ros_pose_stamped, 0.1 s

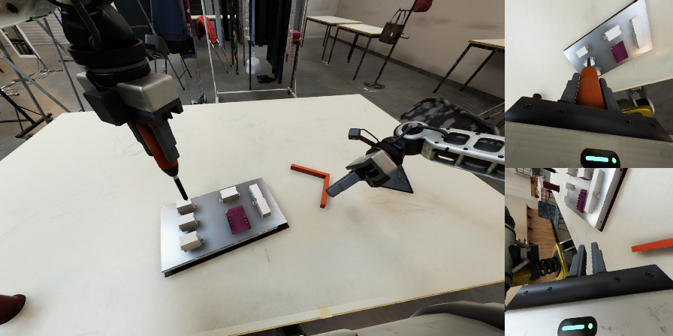R 332 -240 111, -22 84 -50, 58 -29 -76, 11. L 363 111 256, 0 0 -100, -51 -86 0, 34. Base. Head -8 46. Camera 120 -11 444, 69 -10 -72, -15 -99 0
right_pose: {position: {x: 0.3318, y: -0.2400, z: 0.1114}, orientation: {x: -0.802, y: -0.326, z: -0.063, w: 0.497}}
right_gripper: {position: 0.0112}
left_pose: {position: {x: 0.3628, y: 0.1111, z: 0.2558}, orientation: {x: -0.964, y: 0.266, z: -0.001, w: 0.002}}
left_gripper: {position: 0.0344}
base: {forward: 0.0000, left: 0.0000, turn_left: 0.000}
head: {pan: -0.146, tilt: 0.804}

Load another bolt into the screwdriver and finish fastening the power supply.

right_pose: {position: {x: 0.3374, y: -0.2626, z: 0.1062}, orientation: {x: -0.858, y: -0.216, z: 0.006, w: 0.466}}
left_pose: {position: {x: 0.3727, y: 0.1440, z: 0.2417}, orientation: {x: -0.967, y: 0.254, z: -0.001, w: 0.002}}
left_gripper: {position: 0.0000}
